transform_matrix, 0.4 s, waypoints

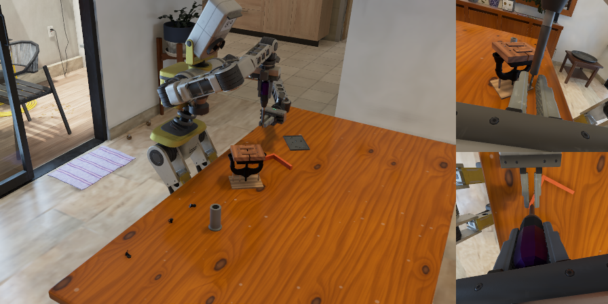R 329 55 316, 0 0 -100, 98 20 0, 32. L 329 65 177, -1 -100 -8, -100 1 0, 13. Base. Camera 1086 -1568 993, -44 77 -47, 86 51 3
right matrix: -0.198 0.980 0.000 0.329 0.980 0.198 0.003 0.055 0.003 0.001 -1.000 0.316; gripper: 0.032
left matrix: -0.005 -1.000 -0.006 0.329 -0.080 0.006 -0.997 0.065 0.997 -0.005 -0.080 0.177; gripper: 0.013
base: 0.000 0.000 0.000

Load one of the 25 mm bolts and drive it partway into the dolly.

right matrix: -0.199 0.980 0.001 0.328 0.980 0.199 0.003 0.049 0.002 0.002 -1.000 0.318; gripper: 0.022
left matrix: -0.006 -1.000 -0.006 0.328 -0.079 0.006 -0.997 0.071 0.997 -0.006 -0.079 0.177; gripper: 0.012
base: 0.000 0.000 -0.001
